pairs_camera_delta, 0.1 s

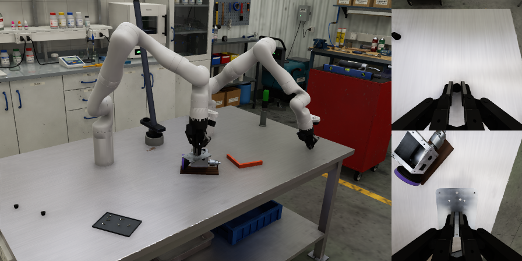R 6 79 1523, -4 93 36, 72 28 -64, 7. L 622 75 2010, 35 70 62, 64 30 -70, 16. Camera 804, 4 -93 -36

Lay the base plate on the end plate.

R: position x=+3 y=-25 z=+25 rotation rx=+0.0 ry=+8.3 rz=+3.6 grip=-7 | L: position x=+0 y=+0 z=+0 rotation rx=-0.1 ry=+0.1 rz=+0.0 grip=-16
